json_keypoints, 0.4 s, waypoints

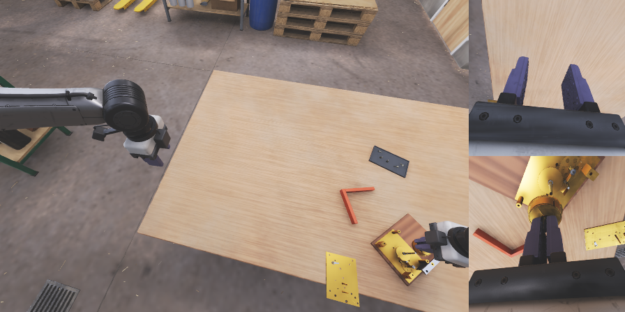R 347 -534 128, 0 0 -100, -98 21 0, 5. L 449 250 294, 0 0 -100, 100 0 0, 45. Base. Head 8 60. Camera 226 10 720, 50 7 -87, 14 -99 0
{"right": {"points": [346.6, -534.3, 247.5, 359.3, -536.7, 127.5, 334.5, -531.5, 127.5]}, "left": {"points": [449.7, 250.0, 413.5, 482.2, 250.1, 293.4, 416.7, 250.0, 293.6]}, "base": [0.0, 0.0, 0.000], "head": [0.145, 1.045]}

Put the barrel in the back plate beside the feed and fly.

{"right": {"points": [351.0, -515.6, 225.2, 361.5, -518.5, 105.3, 341.4, -514.5, 105.2]}, "left": {"points": [449.8, 249.9, 413.5, 482.3, 250.0, 293.5, 416.8, 250.0, 293.6]}}
